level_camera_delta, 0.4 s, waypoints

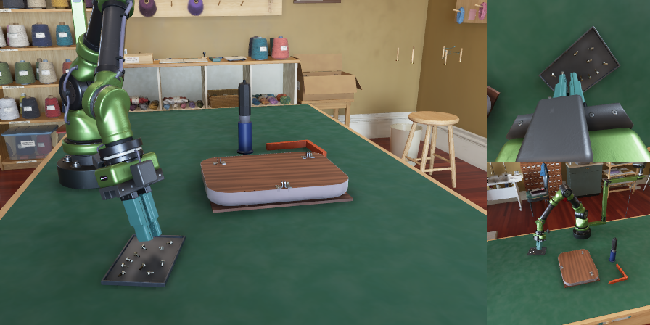R -162 336 657, 27 95 -18, -57 0 -82, 9. Camera 375, 0 32 95, 100 1 0

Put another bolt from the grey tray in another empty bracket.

R499521499500500500501
